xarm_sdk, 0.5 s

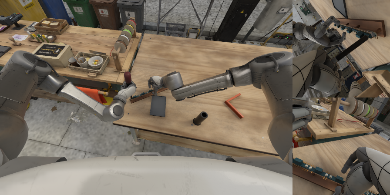R 577 -33 37, -10 23 -97, 93 37 0, 21, tips 15 25 122, 17 77 123, 7 47 80, -11 44 71. L 577 127 140, 92 38 -9, -37 92 10, 0, tips 23 -67 113, 22 -45 68, 6 -44 69, -11 -41 63. Base. Head 0 58. Camera 124 0 680, 53 0 -85, 0 -100 0
right.set_servo_cartesian([576.7, -32.9, 37.2, -179.9, -14.7, 112.0])
right.set_gripper_position(171)
right.move_thumb(15.5, 25.0, 122.1)
right.move_index(17.3, 76.8, 123.2)
right.move_middle(6.8, 47.2, 79.9)
right.move_ring(-10.9, 43.6, 71.1)
left.set_servo_cartesian([576.7, 126.6, 140.1, 132.3, 82.5, 154.3])
left.set_gripper_position(0)
left.move_thumb(23.2, -67.3, 113.3)
left.move_index(22.3, -45.1, 68.2)
left.move_middle(5.5, -43.5, 68.9)
left.move_ring(-11.1, -40.7, 63.0)
base.move(0.0, 0.0, 0.0)
head.move(0.0, 58.1)

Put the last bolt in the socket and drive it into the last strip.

right.set_servo_cartesian([576.9, -32.8, 37.1, -179.9, -14.7, 112.0])
right.set_gripper_position(169)
right.move_thumb(15.5, 25.3, 122.1)
right.move_index(17.0, 76.9, 123.0)
right.move_middle(6.9, 46.9, 79.3)
right.move_ring(-10.9, 43.8, 71.3)
left.set_servo_cartesian([576.7, 126.6, 137.2, 129.4, 82.7, 151.5])
left.move_thumb(24.6, -71.7, 110.6)
left.move_index(22.0, -45.2, 67.5)
left.move_middle(6.5, -44.5, 68.0)
left.move_ring(-11.1, -41.7, 62.1)
base.move(0.0, 0.2, 0.0)
